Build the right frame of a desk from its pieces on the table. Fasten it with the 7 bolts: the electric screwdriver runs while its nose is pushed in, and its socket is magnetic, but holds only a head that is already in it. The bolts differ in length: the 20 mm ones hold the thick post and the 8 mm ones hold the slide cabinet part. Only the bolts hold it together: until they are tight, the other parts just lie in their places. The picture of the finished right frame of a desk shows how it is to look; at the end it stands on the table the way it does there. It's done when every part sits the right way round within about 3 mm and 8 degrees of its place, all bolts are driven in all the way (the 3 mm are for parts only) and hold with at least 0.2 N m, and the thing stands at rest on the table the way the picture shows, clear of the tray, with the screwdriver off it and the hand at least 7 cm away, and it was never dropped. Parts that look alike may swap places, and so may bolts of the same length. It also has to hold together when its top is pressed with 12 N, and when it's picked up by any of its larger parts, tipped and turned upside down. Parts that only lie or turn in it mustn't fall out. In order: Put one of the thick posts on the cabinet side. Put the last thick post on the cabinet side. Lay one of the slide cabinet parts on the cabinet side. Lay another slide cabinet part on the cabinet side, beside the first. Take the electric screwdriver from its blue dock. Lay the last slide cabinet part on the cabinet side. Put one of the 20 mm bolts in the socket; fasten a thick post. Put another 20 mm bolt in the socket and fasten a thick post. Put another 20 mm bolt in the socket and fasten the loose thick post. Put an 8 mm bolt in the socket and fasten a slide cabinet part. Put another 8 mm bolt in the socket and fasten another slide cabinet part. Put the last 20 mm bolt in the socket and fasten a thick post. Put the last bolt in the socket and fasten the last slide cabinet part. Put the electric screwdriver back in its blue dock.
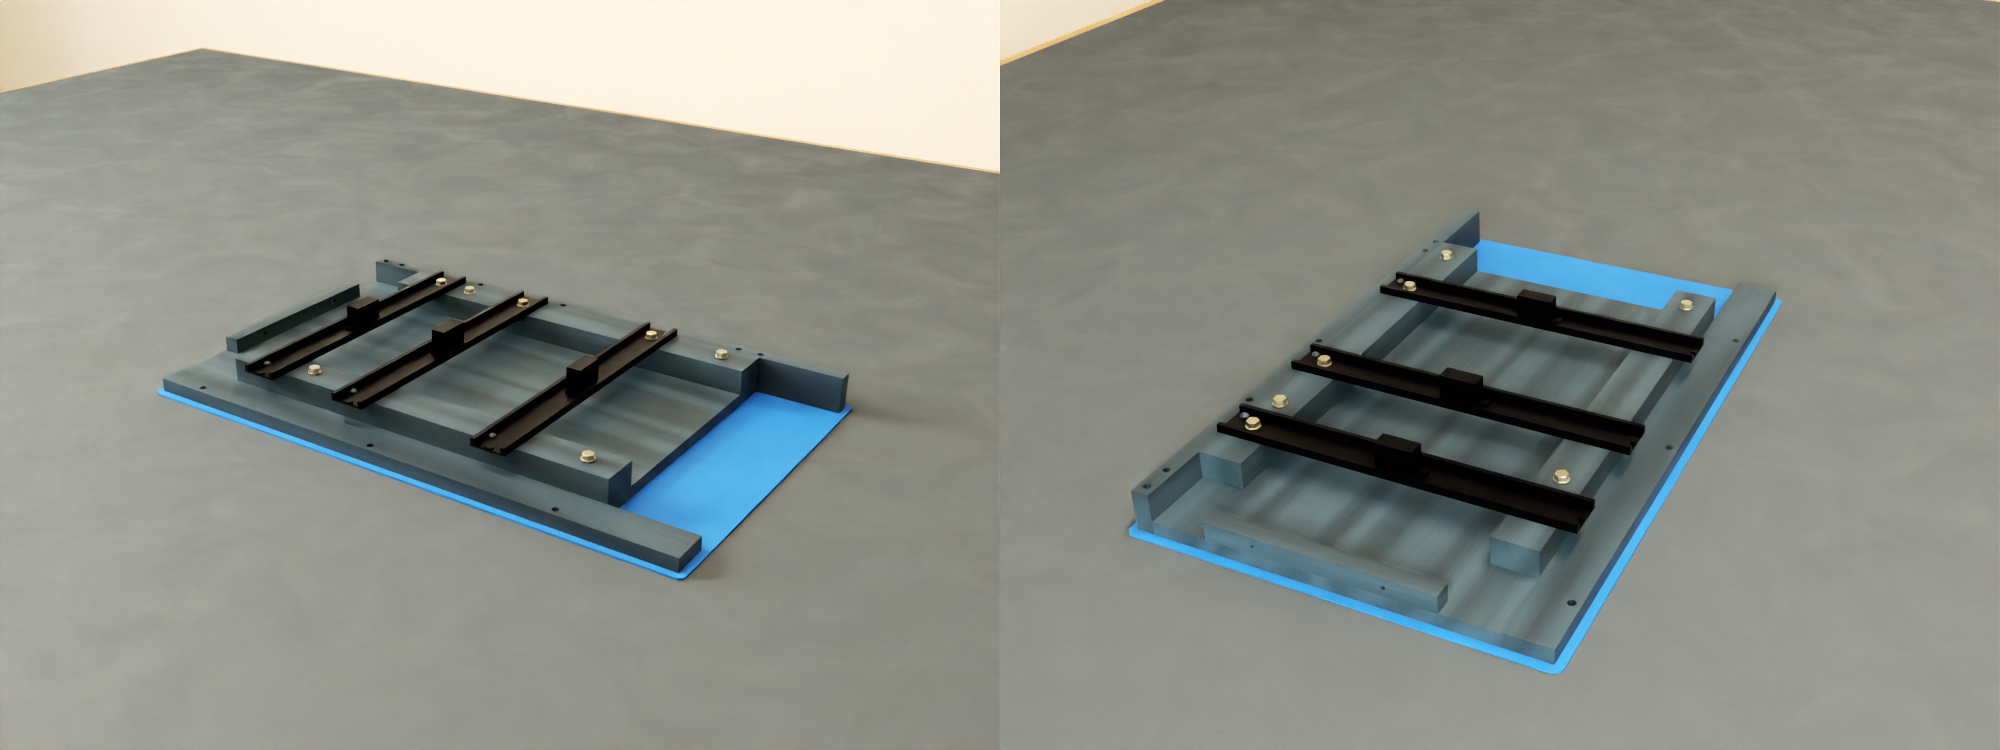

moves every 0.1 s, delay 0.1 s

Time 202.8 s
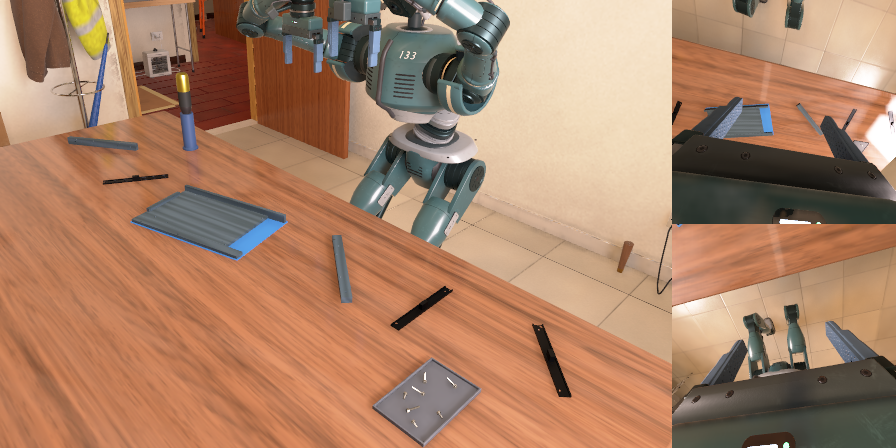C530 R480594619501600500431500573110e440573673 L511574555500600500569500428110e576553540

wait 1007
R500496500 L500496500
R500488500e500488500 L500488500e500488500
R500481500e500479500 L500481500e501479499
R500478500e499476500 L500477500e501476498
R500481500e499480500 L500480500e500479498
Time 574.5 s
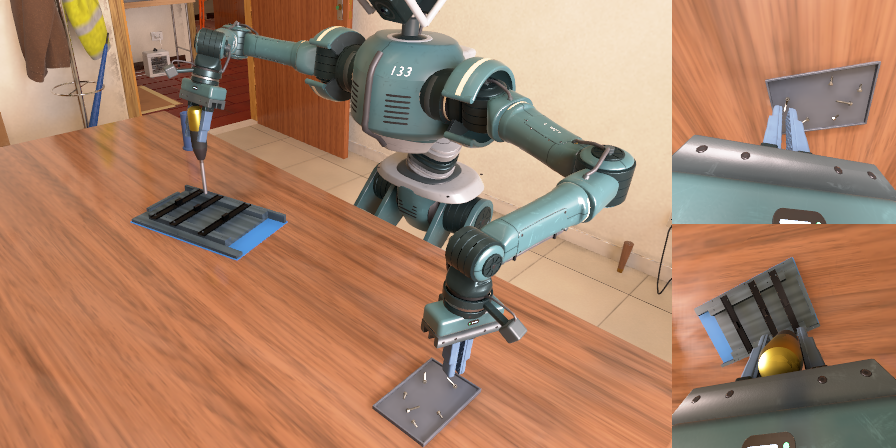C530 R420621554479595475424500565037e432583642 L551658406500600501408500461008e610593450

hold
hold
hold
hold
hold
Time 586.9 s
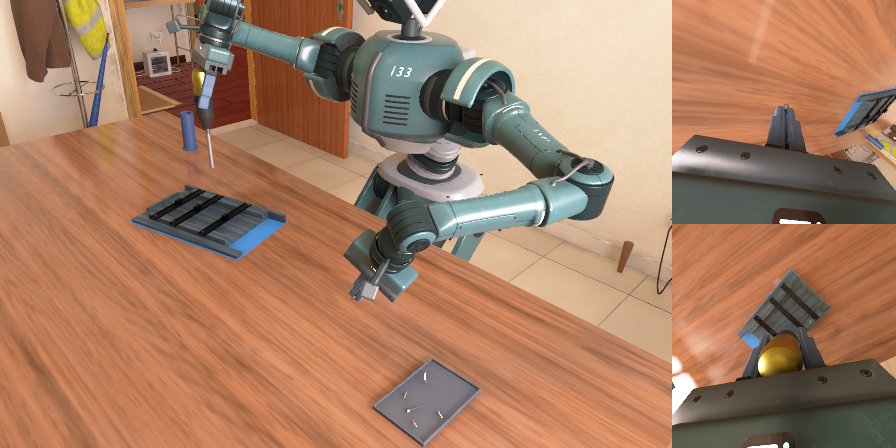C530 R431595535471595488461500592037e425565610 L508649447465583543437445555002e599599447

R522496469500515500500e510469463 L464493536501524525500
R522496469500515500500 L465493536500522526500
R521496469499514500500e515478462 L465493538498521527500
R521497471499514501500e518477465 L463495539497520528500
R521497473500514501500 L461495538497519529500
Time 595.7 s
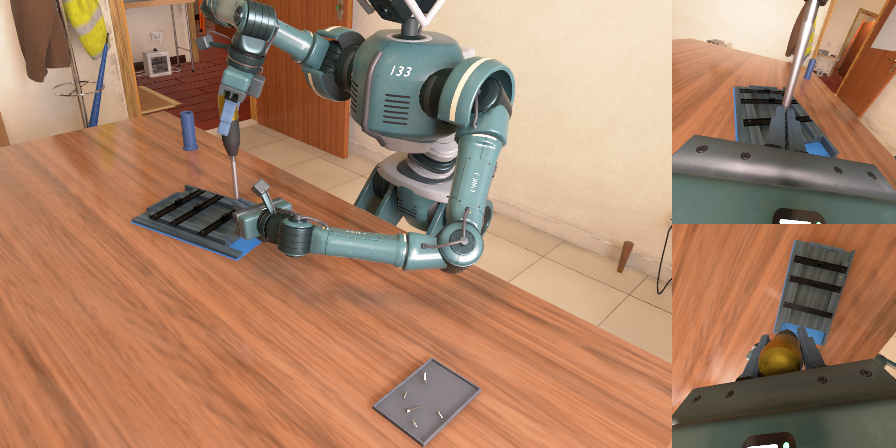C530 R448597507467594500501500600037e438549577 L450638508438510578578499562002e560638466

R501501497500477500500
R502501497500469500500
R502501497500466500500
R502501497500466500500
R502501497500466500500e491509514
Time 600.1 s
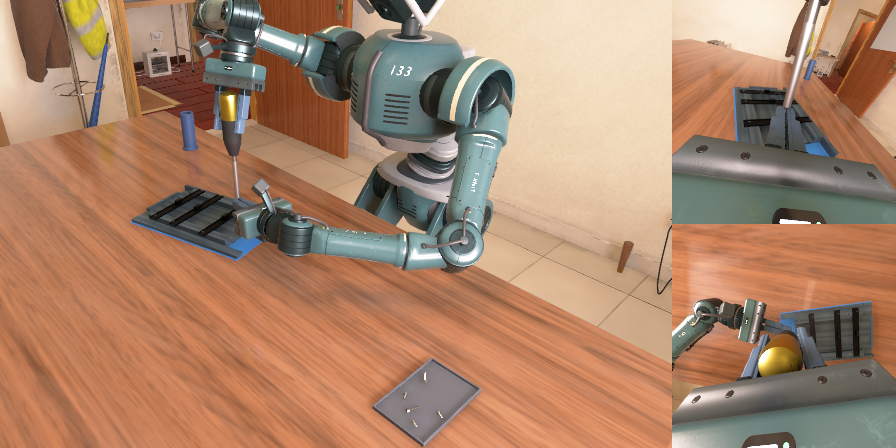C530 R450597504487595470409501542037e429558589 L450637508438510578578499562002e560638466

R499493501502522498500
R499493503502532498500
R498494504502538499500e513483487
R498495504502542500500
R498495504501542501500 L501501500
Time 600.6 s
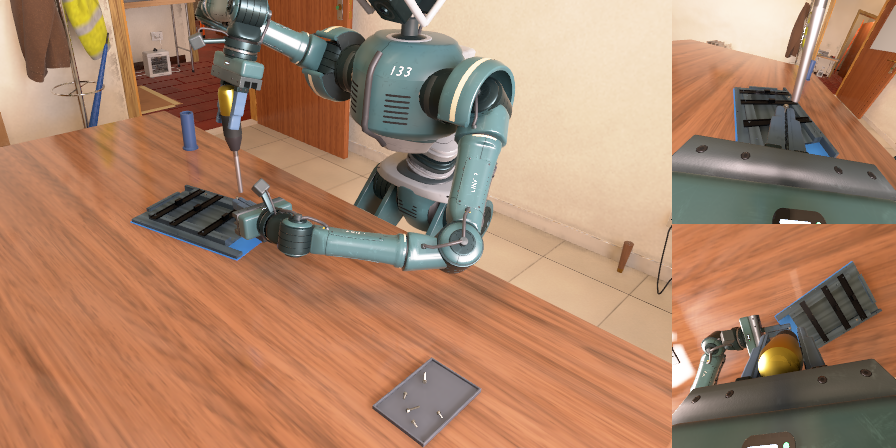C530 R449594505476596486450500587037e435551582 L450638508438510578578499562002e560638466

R498495504499539503500
R499495504499534503500
R500496503499524503500
R500497502499515502500
R500498501499507501500
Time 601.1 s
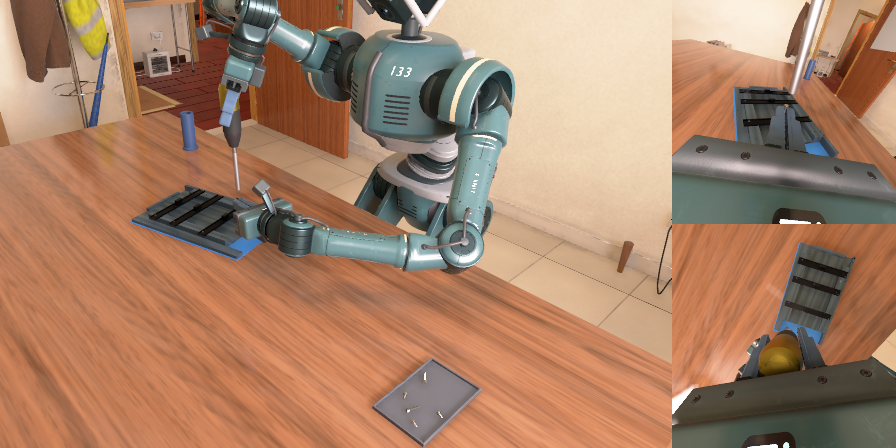C530 R448592507467594501503500600037e440547577 L450638508438510578578499562002e560638466

R500499501500502500500
R500499500
hold
hold
hold
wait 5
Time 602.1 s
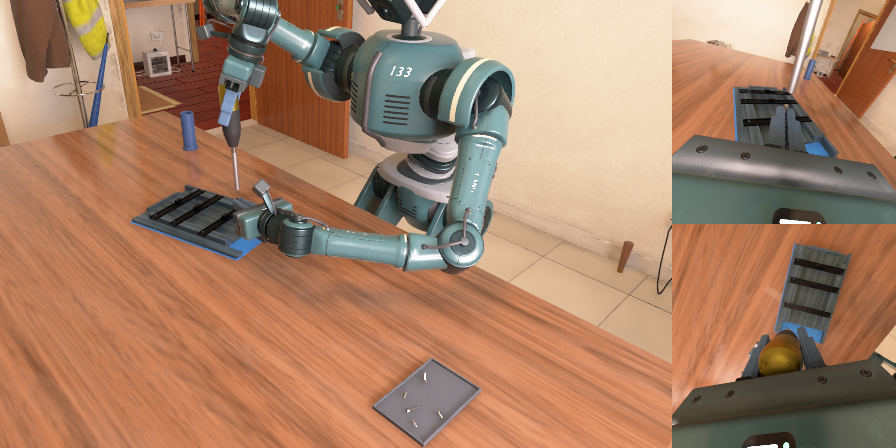C530 R448592507467594501504500600037e440547576 L450638508438510578578499562002e560638466

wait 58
R500500500
R500505501e500499501
R500510501
R500509500
R500507500 L500499500
R500505500
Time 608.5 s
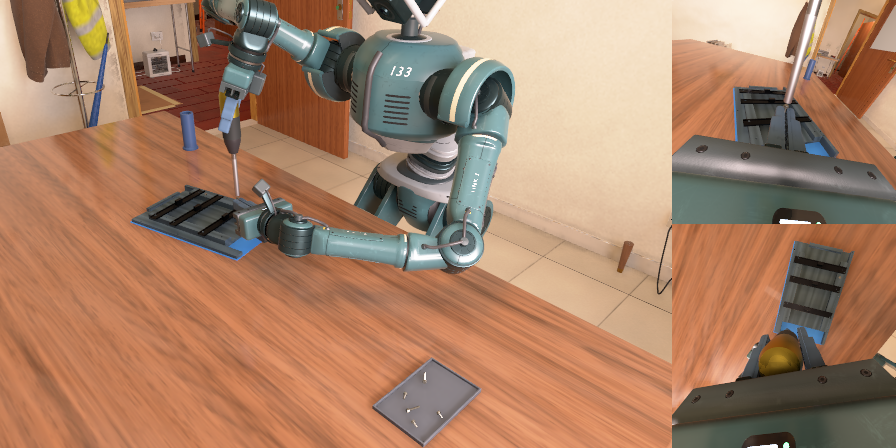C530 R448597507467594501504500600037e439548577 L450638508438510578578499562002e560638466

R500503500
hold
R501500499
R502499499
R502499500
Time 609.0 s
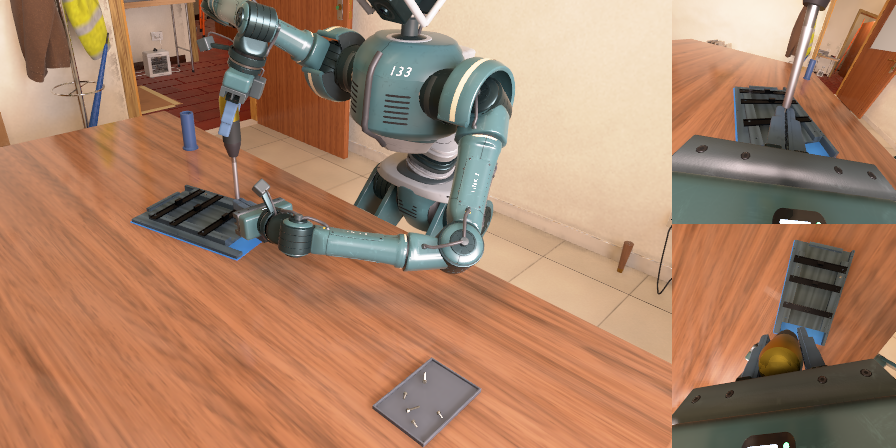C530 R448598507467594502505500600037e439548576 L450638508438510578578499562002e560638466

R500499502
R499500502
R498500501
R499500499500498500500
R500500498500491501500
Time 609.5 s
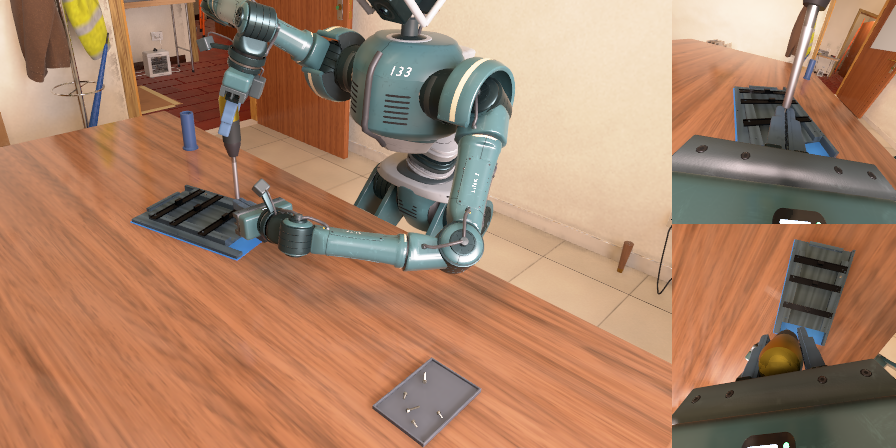C530 R448598507467594501503500600037e438548577 L450638508438510578578499562002e560638466

R501500498500482501500
R501500497500474500500
R501500496500468500500
R502500496500466500500
R502500496500466500500e491507515
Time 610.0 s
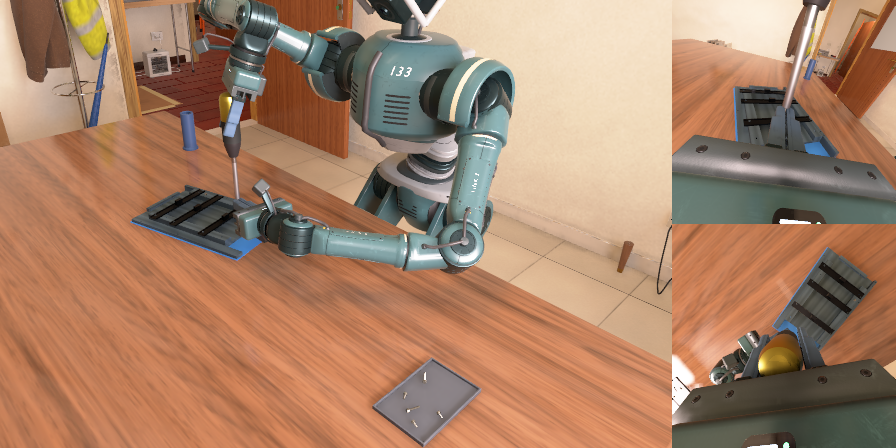C530 R449598505470594485455500589037e434552582 L450638508438510578578499562001e560638466

R503499497499466500500
R503499497499466500500
R503500497500467499500
R503500498500469499500
R504500498499473500500
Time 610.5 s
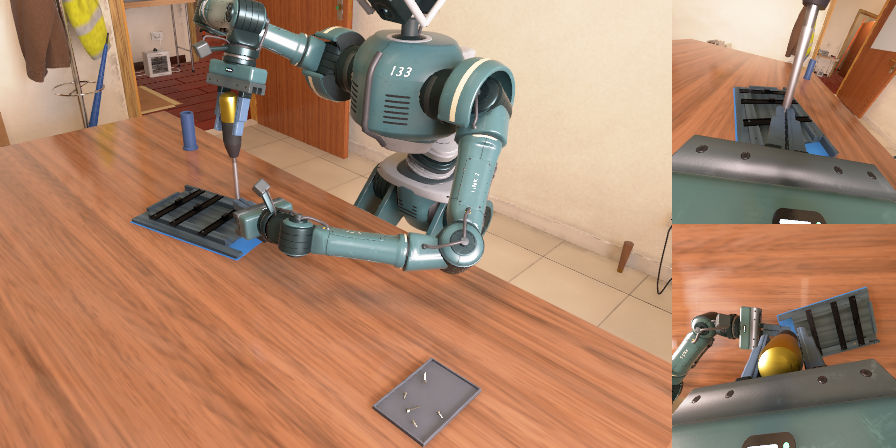C530 R450598504485595471411500545037e430558589 L450638508438510578578499562001e560638466

R503500499499480500500
R501500499500492499500
R500500500499503499500
R500501500499508500500
R499501500499509500500
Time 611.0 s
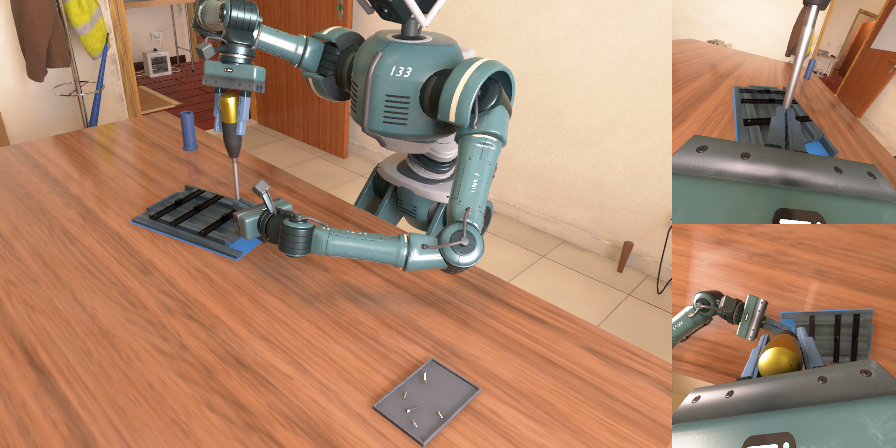C530 R451598504488594469406500535037e429559590 L450638508438510578578499562002e560638466

R499500500500508499500e502495499
R500500500500506500500
R501501499499500500500
R501501499499497500500
hold
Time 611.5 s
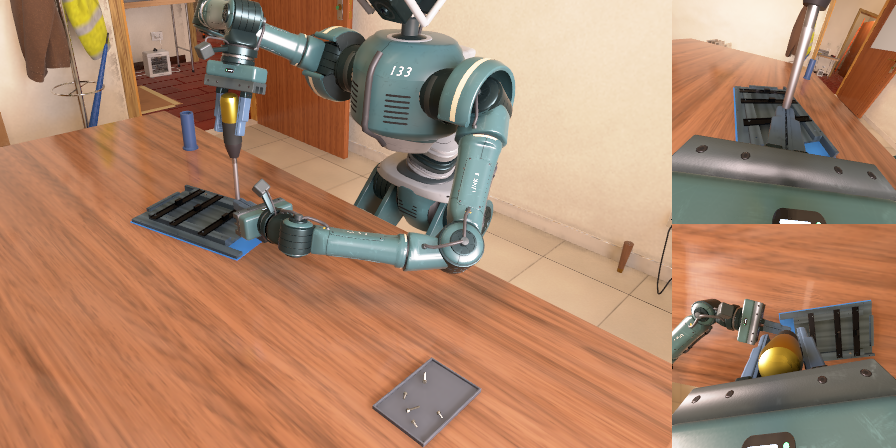C530 R451598504487594470408500540037e429558589 L450638508438510578578499562001e560638466

R501500499499499499500
hold
hold
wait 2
R500501500
L499500501500500501514
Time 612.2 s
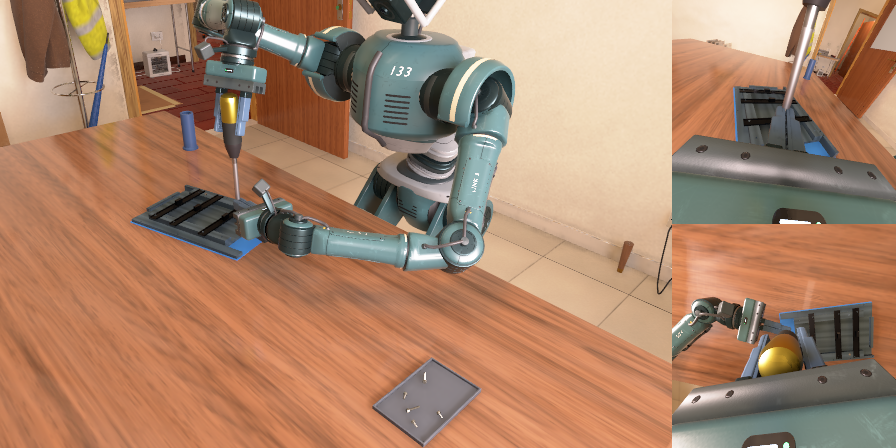C530 R451598504487595470408500539037e429558589 L450638508438510578578499562001e560638466

L499500501500500501511
R501500499
L500499500
R501499500500500500500
R500498500
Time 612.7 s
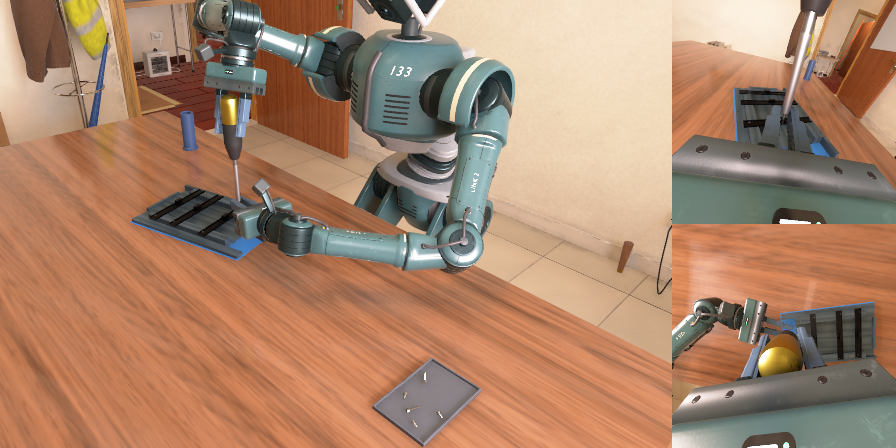C530 R451599504488594469408501539037e429558589 L450638508438510578578499562011e560638466

hold
R499498500 L502501498
L504501495
R500497501 L507501492
R500497501 L509501489
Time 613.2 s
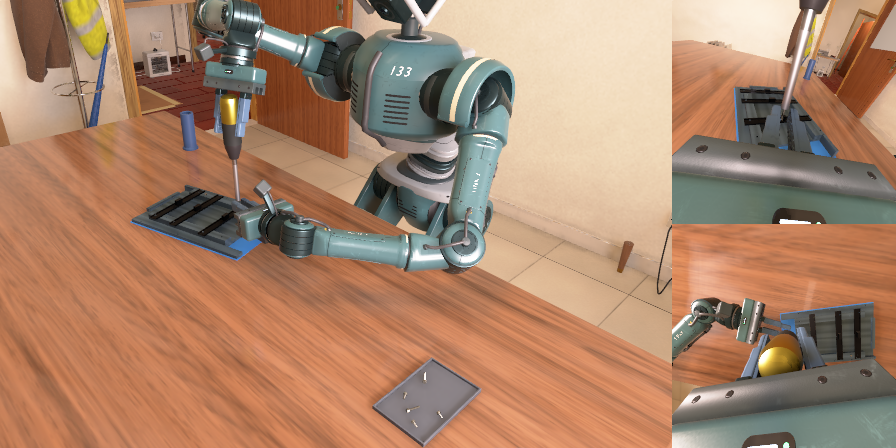C530 R451598504487594469408500539037e429558590 L452638506438510578578499562011e561638466

R500497501 L508501490
R499497500 L506501493
L504501496
hold
hold
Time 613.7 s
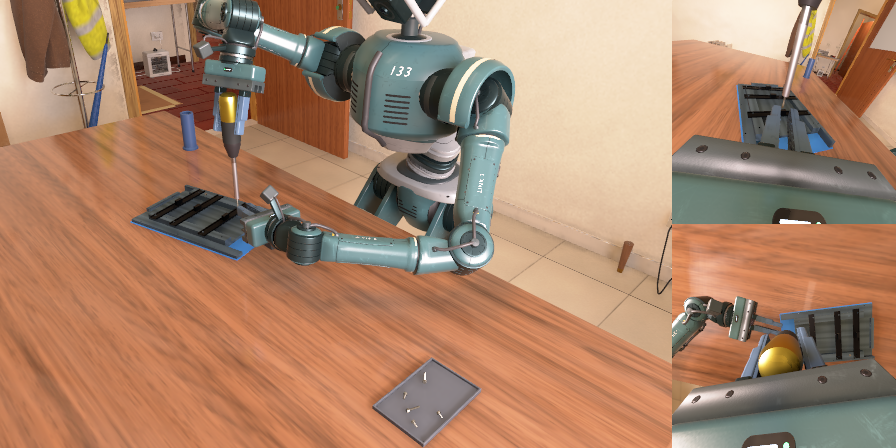C530 R450598504487594469408500539037e429558590 L454639503438510578578499562011e564638465

hold
hold
hold
hold
hold
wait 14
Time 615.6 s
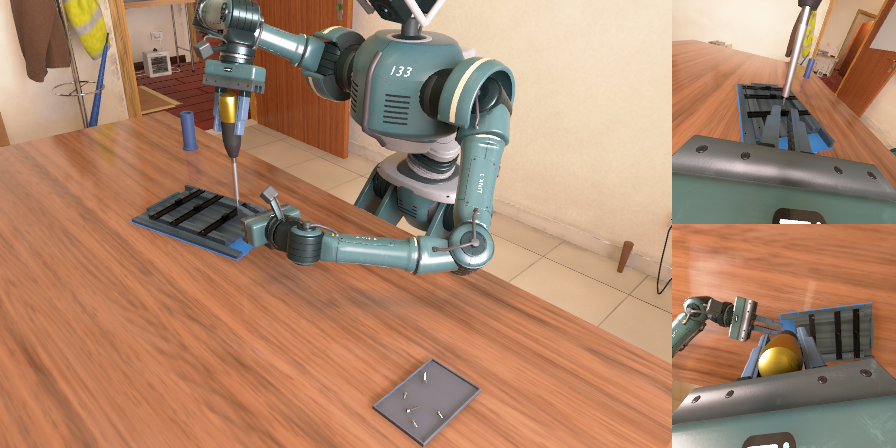C530 R450598504487594469408500539037e429558590 L454639503438510578578499562011e564638465

hold
R501499501 L500500499500500499500
R501500504500501500500 L504501495500500497500
R502501508500502500500 L509501488499499494497
R503503513500503500500 L516503479498498489506
R503505518500505500500 L522505470498498484500
R503507523500507500500 L526506464497497480500
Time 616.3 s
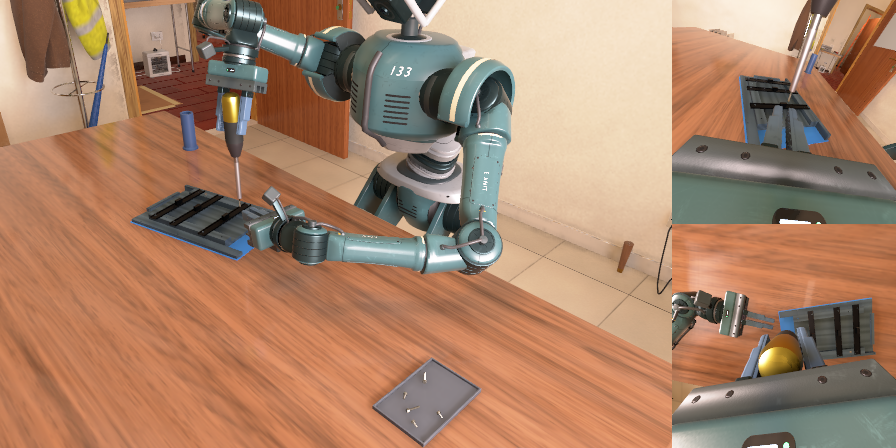C530 R451599508486594470410501543037e428559594 L460640496438519576576490564007e570632459

R504507527501508500500 L529506460496496478500
R505508531501509500500 L532506459496495478500
R506509532500510500500e499500523 L533506457496493478500
R506511532500509500500 L533506455496492478500e519471487
R506512529500508500500 L531506456496492478500
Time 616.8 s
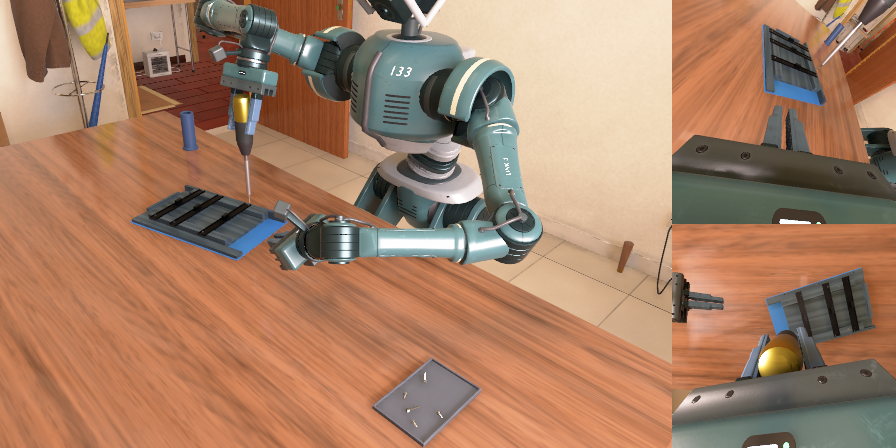C530 R454604524481594472418500557037e427560606 L476644472445549567560467573007e582617450

R504513524500507500500 L531505455495491479500
R503512518500505500500 L531505455494490480500
R503510510 L531506454494489480500
R502508504500501500500 L530507455494489480500
R501506502 L531505455493488481500
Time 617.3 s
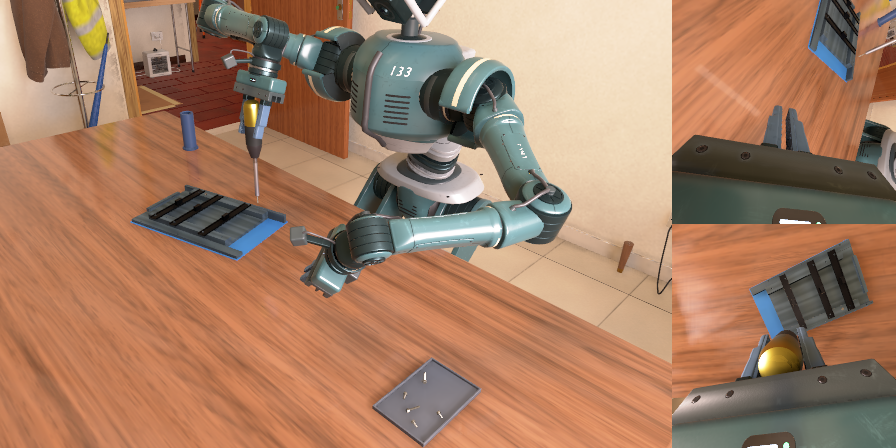C530 R456611534478594474424500565037e427562611 L493647447458574552528457586007e587606446

R500504501 L532503456492487482500
R500502500 L533502455492487483500
L533503454491486483500
L533503453490485483500
L534504453490485484500
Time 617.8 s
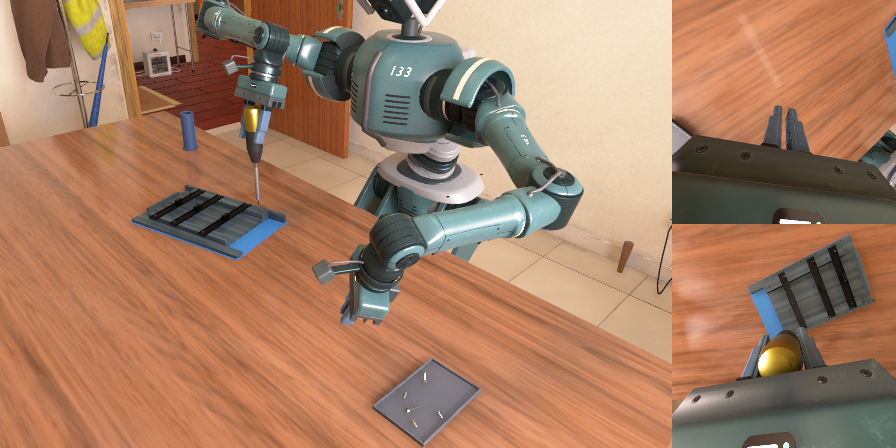C530 R456613534478594474424500565037e426563611 L511649421476592530492467594007e588599445

L534505455490485486500
L533505457489485487500
L530506460489486488500
L526507463490488490500
L518511474492491493500
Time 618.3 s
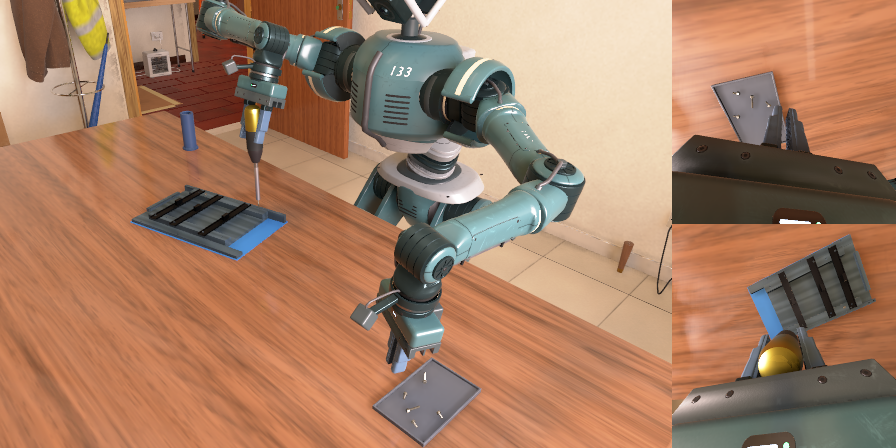C530 R456613534478594474424500565037e426563611 L529652397495600507460491591007e587596445

L509513485494495496500
L504513494497498498500
L501511499
L500506501
hold
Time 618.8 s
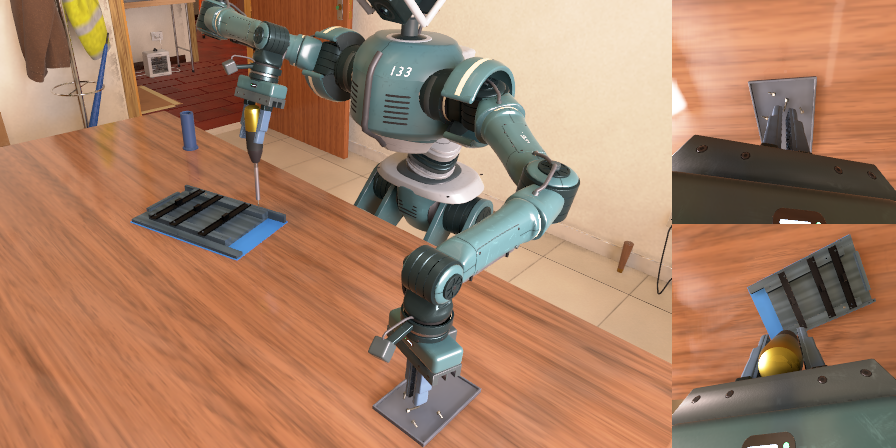C530 R456613534478594474424500565037e426563611 L533658391500600500453500588007e586598445

hold
hold
hold
hold
hold
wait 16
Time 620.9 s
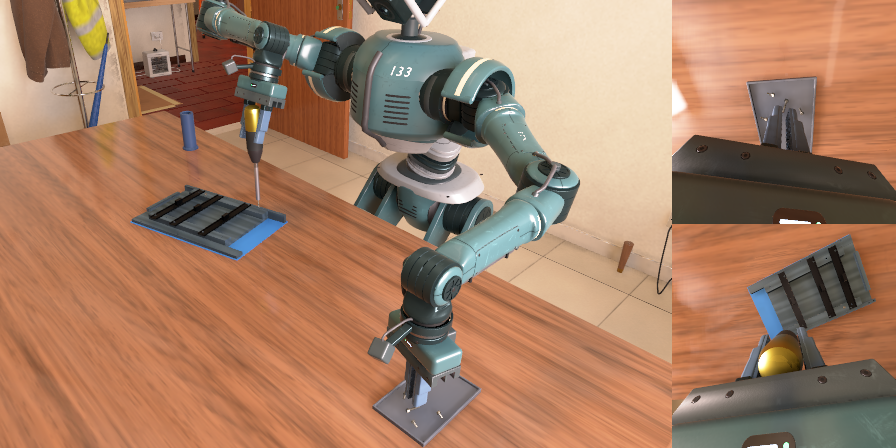C530 R456613534478594474424500565037e426563611 L533658391500600500453500588007e586598445

hold
hold
hold
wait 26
R500500500
R501502500
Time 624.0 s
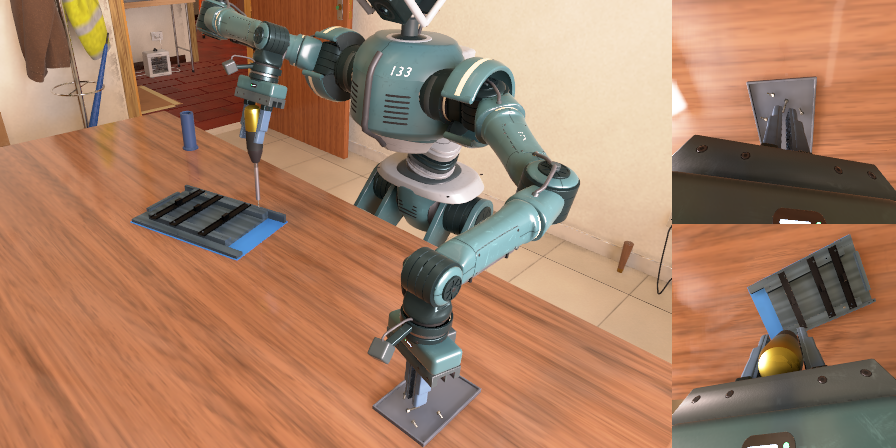C530 R456613534478594474424500565037e426563611 L533658391500600500453500588007e586598445

R501504500
R500504500
R500504500
hold
R501501500
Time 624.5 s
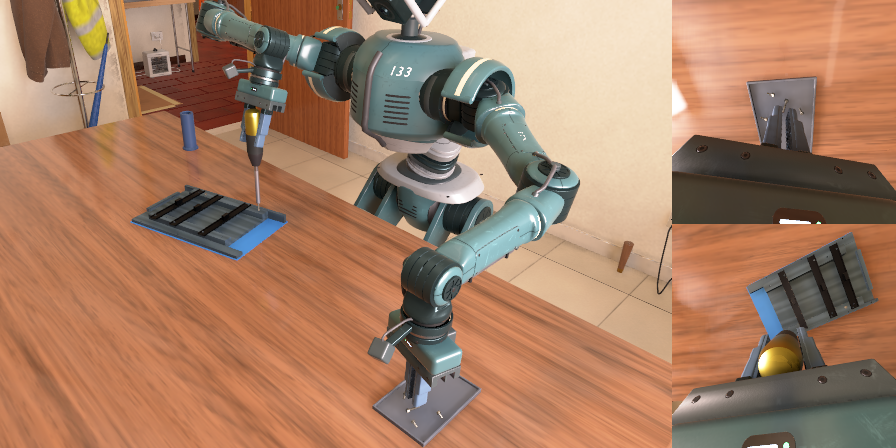C530 R456616534478594474424500565037e426564611 L533658391500600500453500588007e586598445

hold
R501501500
hold
R501502500
hold
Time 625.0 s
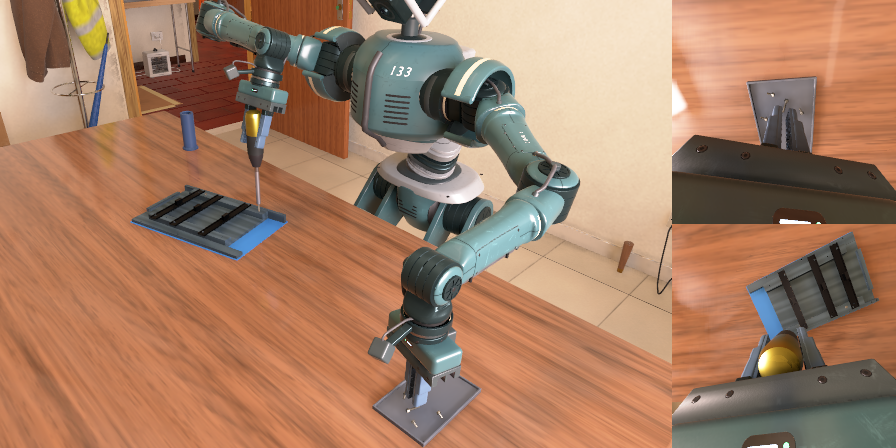C530 R457616534478594474424500565037e426564610 L533658391500600500453500588007e586598445

hold
hold
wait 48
R500501502
R500501503
R500501504
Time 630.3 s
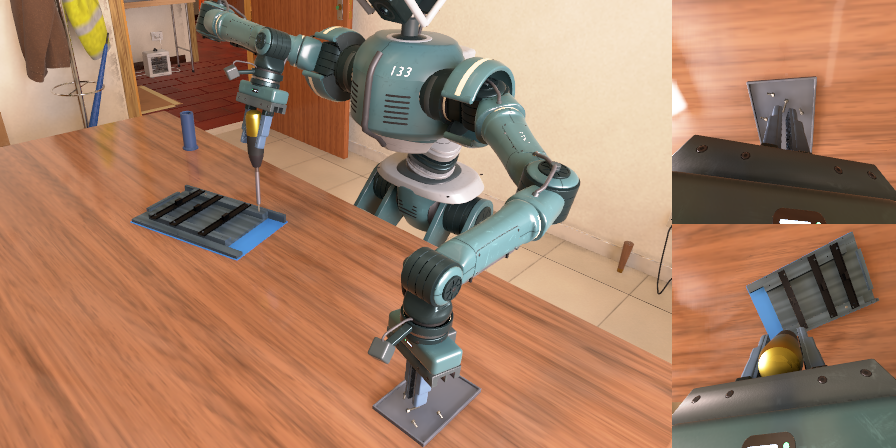C530 R457616534478594474424500565037e426564611 L533658391500600500453500588007e586598445

hold
R500501503
R500500501
R500499499 L500500500
R500499497
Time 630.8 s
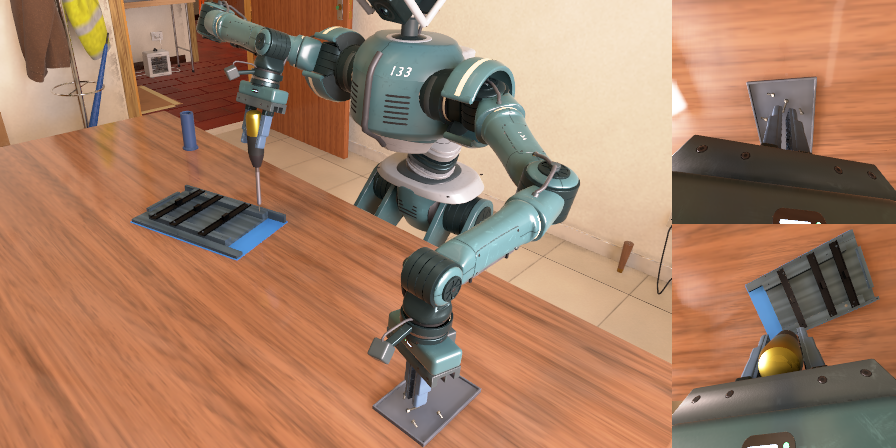C530 R457617535478594473424501565037e426565612 L533658391500600500453500588007e586598445

R500499497
hold
hold
hold
hold
hold
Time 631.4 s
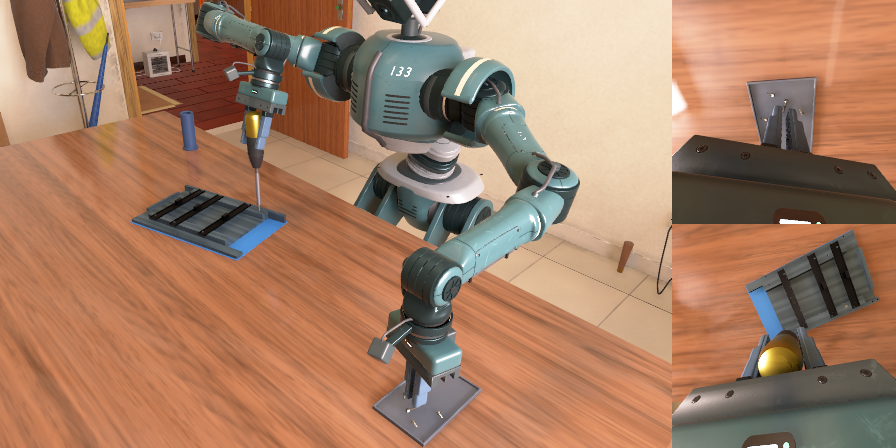C530 R456617534478594474424500565037e426565611 L533658391500600500453500588007e586598445

hold
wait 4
R500502500
R500504500
R501505500
R501505500
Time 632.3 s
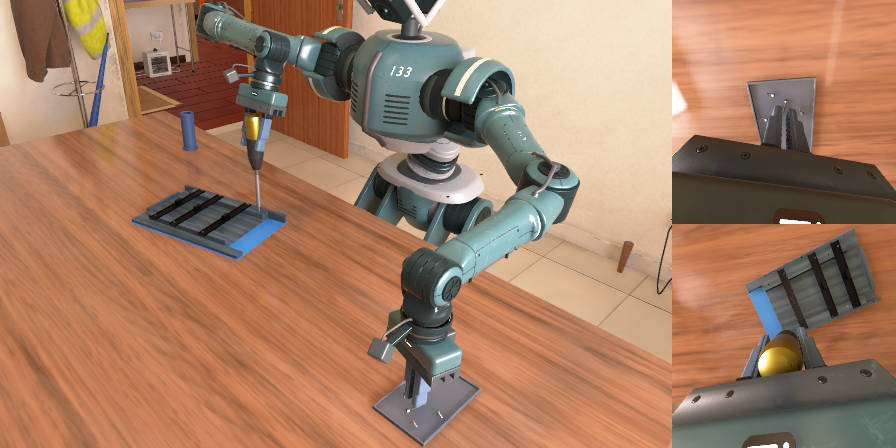C530 R456618534478594474424500565037e425565610 L533658391500600500453500588007e586598445

R501505500
R500505500
R500506500
hold
hold
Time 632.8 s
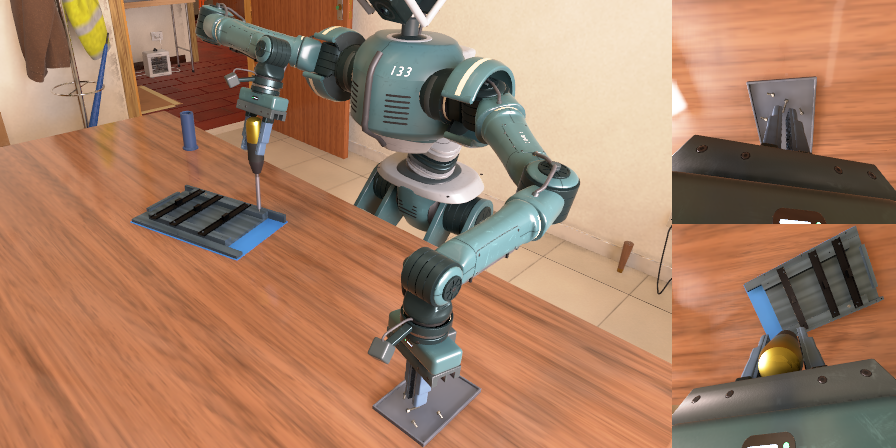C530 R457620534478594474424500565037e425566610 L533658391500600500453500588007e586598445

hold
R500504500
hold
R500504500
hold
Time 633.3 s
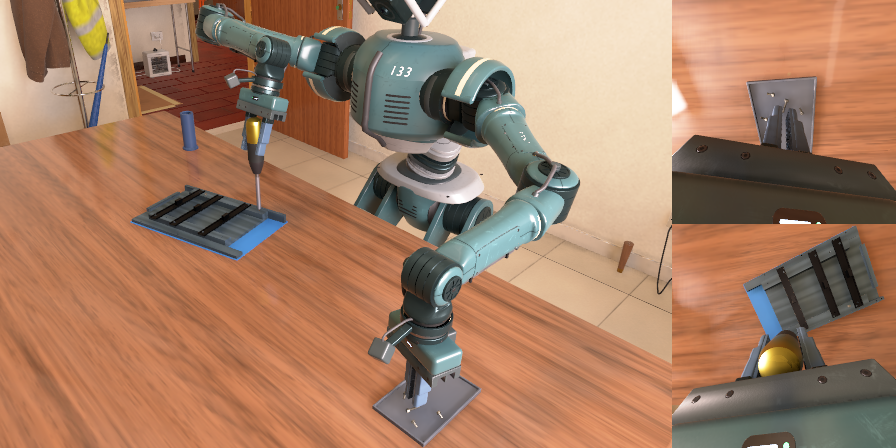C530 R457620534478594474424500565037e425566610 L533658391500600500453500588007e586598445

hold
hold
hold
hold
R500504500e492535494
